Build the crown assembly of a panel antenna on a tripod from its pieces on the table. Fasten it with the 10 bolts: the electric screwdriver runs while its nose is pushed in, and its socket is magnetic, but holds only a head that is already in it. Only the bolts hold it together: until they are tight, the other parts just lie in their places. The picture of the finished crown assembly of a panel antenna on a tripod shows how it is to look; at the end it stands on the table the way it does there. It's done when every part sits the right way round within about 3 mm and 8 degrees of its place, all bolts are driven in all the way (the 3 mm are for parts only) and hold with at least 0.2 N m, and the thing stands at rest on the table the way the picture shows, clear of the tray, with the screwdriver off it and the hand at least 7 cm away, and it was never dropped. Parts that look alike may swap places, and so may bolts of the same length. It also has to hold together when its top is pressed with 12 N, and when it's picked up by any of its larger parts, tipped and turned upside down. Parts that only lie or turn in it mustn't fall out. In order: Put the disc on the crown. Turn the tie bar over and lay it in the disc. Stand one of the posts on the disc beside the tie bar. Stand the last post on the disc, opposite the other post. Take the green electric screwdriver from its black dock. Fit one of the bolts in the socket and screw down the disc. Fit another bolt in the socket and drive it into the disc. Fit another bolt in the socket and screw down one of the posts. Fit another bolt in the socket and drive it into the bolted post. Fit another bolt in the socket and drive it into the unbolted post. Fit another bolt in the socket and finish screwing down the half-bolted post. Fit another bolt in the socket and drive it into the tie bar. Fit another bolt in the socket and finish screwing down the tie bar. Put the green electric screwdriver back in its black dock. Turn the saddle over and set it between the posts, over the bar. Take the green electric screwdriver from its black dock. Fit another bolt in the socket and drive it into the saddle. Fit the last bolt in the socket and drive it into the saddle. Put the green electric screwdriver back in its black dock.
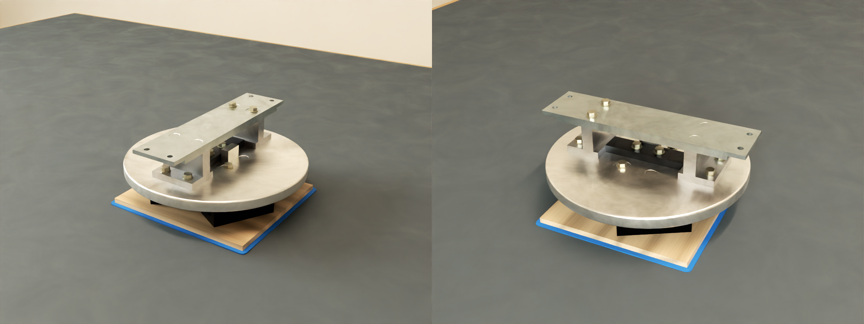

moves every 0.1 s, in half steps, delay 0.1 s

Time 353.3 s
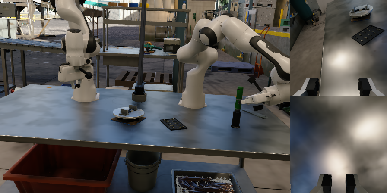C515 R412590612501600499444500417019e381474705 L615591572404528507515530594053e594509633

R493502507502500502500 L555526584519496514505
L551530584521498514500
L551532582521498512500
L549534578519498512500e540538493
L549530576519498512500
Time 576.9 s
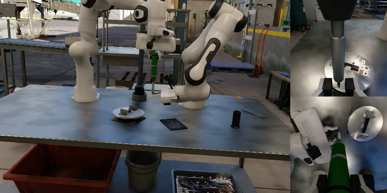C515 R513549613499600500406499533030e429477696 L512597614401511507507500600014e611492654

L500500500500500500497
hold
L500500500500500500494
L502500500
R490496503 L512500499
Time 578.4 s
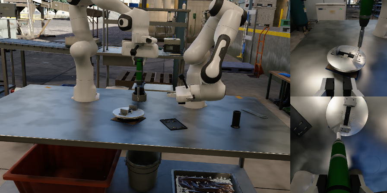C515 R492562635500600499406500533030e403471705 L532594613401511507507500600011e613487663

R496532504
R502518498
R502508496
hold
hold
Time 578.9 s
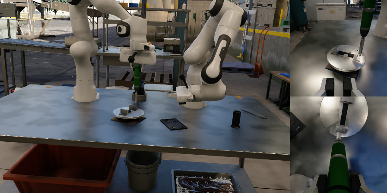C515 R491570636499600500406499533030e405471705 L532595613401510507507500600011e613487663

hold
hold
hold
hold
hold
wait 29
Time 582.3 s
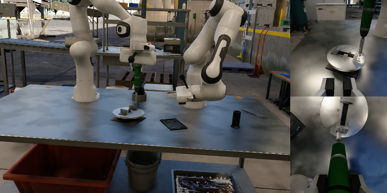C515 R491570636499600500406499533030e405471705 L532595613401510507507500600011e613487663

hold
R500502502
R502508502
R502510502
R502510500
R500508500
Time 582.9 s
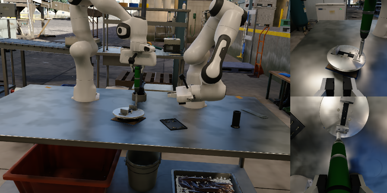C515 R491572637499600500406499533030e406471704 L532595613401510507507500600011e613487663

R498506500
R498504498
R500504498
R500504500
R500504500
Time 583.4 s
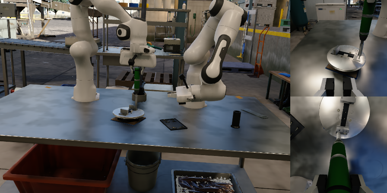C515 R491574636499600500406499533030e407471704 L532595613401510507507500600011e613487663

hold
hold
hold
hold
hold
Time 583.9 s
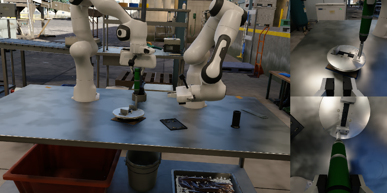C515 R491574636500600500406500533030e407471704 L532595613401510507507500600011e613487663

hold
hold
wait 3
R500500500
hold
hold
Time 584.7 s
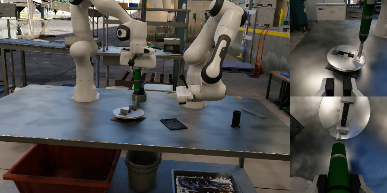C515 R491574636499600500406500533030e407471704 L532595613401510507507500600011e613487663

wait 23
R500500500
R500504500
R500508500
R500508500
R500504502
hold
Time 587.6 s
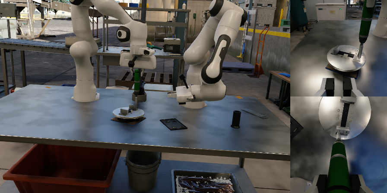C515 R491576636500600500406500533030e408471704 L532595613401510507507500600011e613487663

R500500500
R500502498
hold
R498502500
hold
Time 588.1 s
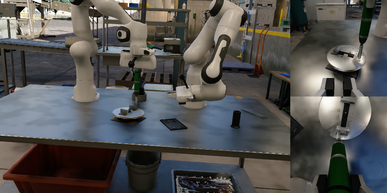C515 R491576636500600500406500533030e409471704 L532595613401510507507500600011e613487663

hold
R500504500
hold
R500504502
hold
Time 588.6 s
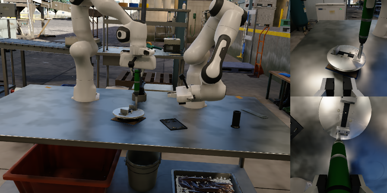C515 R491576636500600500406500533030e408471704 L532595613401510507507500600011e613487663

hold
hold
R500504500
hold
hold
R500504500
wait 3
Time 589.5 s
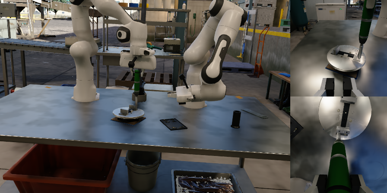C515 R491576636500600500406500533030e409471704 L532595613401510507507500600011e613487663

hold
R498506500
hold
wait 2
R500506502
hold
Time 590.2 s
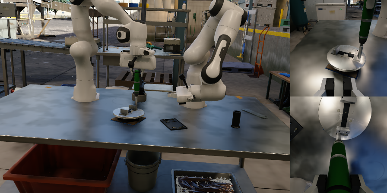C515 R491577636500600500406500533030e409471704 L532595613401510507507500600011e613487663

hold
R500506500
hold
R500506500
R500506500
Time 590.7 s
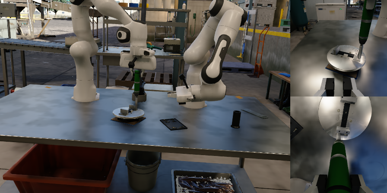C515 R491577636499600500406500533030e409471703 L532595613401510507507500600011e613487663

hold
R498506500
hold
R498508500
hold
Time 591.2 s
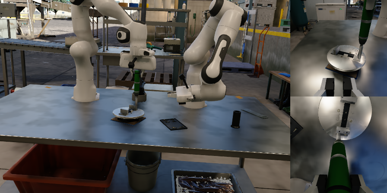C515 R491577636500600500406500533030e409471703 L532595613401510507507500600011e613487663

hold
hold
hold
hold
hold
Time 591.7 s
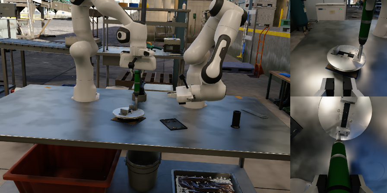C515 R491577636500600500406500533030e409471703 L532595613401510507507500600011e613487663

hold
R498508500
hold
hold
R500506500
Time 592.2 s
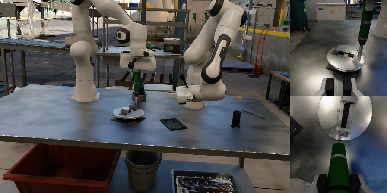C515 R491578636500600500406500533030e409471703 L532595613401510507507500600011e613487663

hold
hold
R498504502
hold
hold
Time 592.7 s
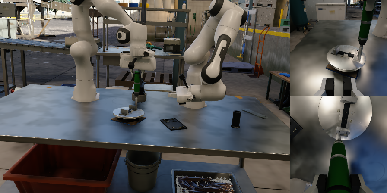C515 R491578636500600500406500533030e410471703 L532595613401510507507500600011e613487663

R498506500
hold
hold
R498508502
hold
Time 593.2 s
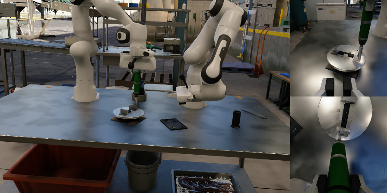C515 R491578636500600500406500533030e409471703 L532595613401510507507500600011e613487663

R500508500
hold
hold
hold
R500508500
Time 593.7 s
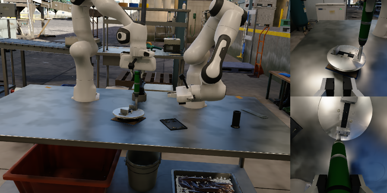C515 R491578636500600500405500532030e410471703 L532595613401510507507500600011e613487663

R500508500
hold
hold
hold
R500506500
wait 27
R498500500 L500502500494500499500
R498492500 L500504500482502496500
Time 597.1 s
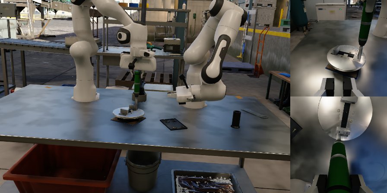C515 R491578636499600500406499533030e410471703 L532595613401510507507500600011e613487663

R496480498 L500506500463504493500
R494466497 L502508502447508491500
R475454484 L502512502437512487500e485486513
R449454472 L500514500428516484500
R424462456e440500507 L500514502424518484500
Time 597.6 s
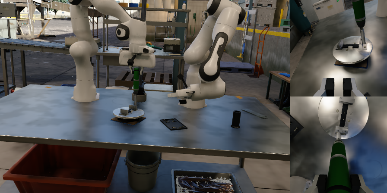C515 R489572636500600501405499533030e406471704 L532597613402520507514536592011e610485665

R416474453 L500512502424520484500
R409482450 L502512502426524484500
R409484452 L500514502426528484500
R408486452 L500514502428530484500
R407486448 L500514502430532484500e477488512
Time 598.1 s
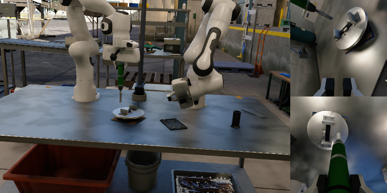C515 R467566623500600500406500533030e392471707 L533600613408538507537583542011e603480668

R405486446 L502514502430534484500
R407486446e474504502 L502516502432536484500
R405486446 L502514502432538484500
R405484446 L502514502434542484500
R403484446 L500514502436544483500
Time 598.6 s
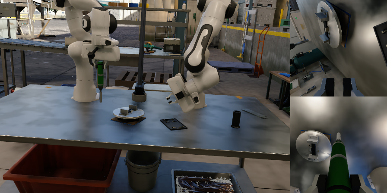C515 R442563610500600500405500533030e386473708 L533604614417555505551581471011e597478671

R401486446 L500512502438546483500
R409488450 L502512504440550483500e484496505
R422490455 L502514504442552483504
R441490467e503500488 L502514504444552483500
R460492477 L500512504446554483500
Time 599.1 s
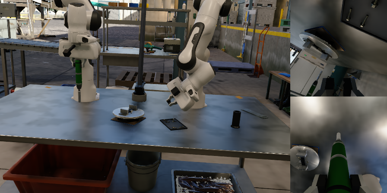C515 R418560596500600500405500533030e386473706 L534608614428569504533540414011e592476672

R479496488 L500512502448558482500
R492498495 L500514502450560482497
R496498498 L502514502452560482500
L502512502456562482500
L504512502458564482500
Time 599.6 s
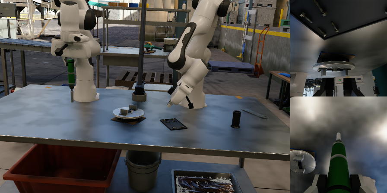C515 R411559593500600500406500533030e387473705 L534611615442582503483491402012e590477671

L504512502460566481500
L502514502462566481500
L500512500464568481500
L500512502466568481500
L502512502468570481504
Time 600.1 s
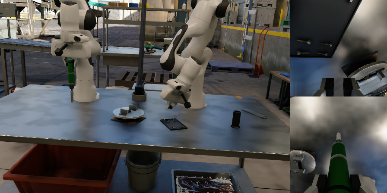C515 R411559593500600500406500533030e387473705 L535614615459591502427468439012e588477669

L504512504472572480500
L504512502476572480500
L502512502478572480500
L502512502480572480497
L502512504482574479500
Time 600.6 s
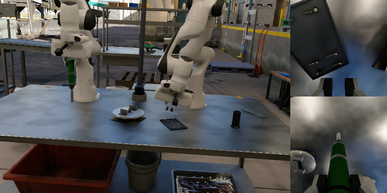C515 R411559593500600500406500533030e387473705 L535618615477597500403477507016e582477669

L502514504486576479500
L502520504490572481500
L502526502492564483500
L502532504495546486500
L502534502497524494500
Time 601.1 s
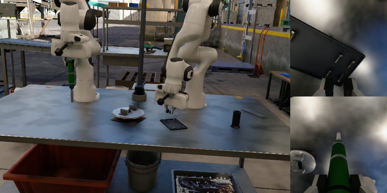C515 R411559593500600500406500533030e387473705 L536622616495600498427497569013e576479666

L502526500500508498500
L500514500
hold
hold
hold
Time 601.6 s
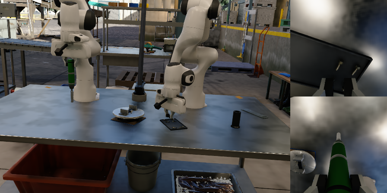C515 R411559593500600500406500533030e387473705 L536628616498600497435500576013e574482661

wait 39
L502506498
L504514498
L504516502500502500500
L502514504
L500508502
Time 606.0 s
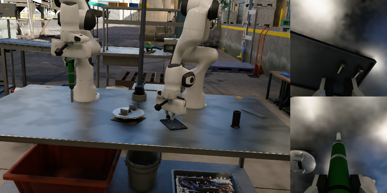C515 R411559593500600500406500533030e387473705 L537630616498600498436500577013e573483659

L500504502
L500502502
L500504500
hold
L500504498
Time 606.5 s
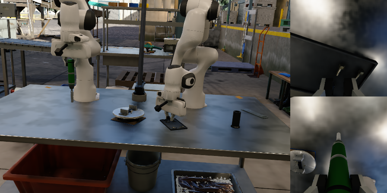C515 R411559593500600500406500533030e387473705 L537631617497600497436500577013e572484657

L500504500
L500504500
hold
L498502498
hold
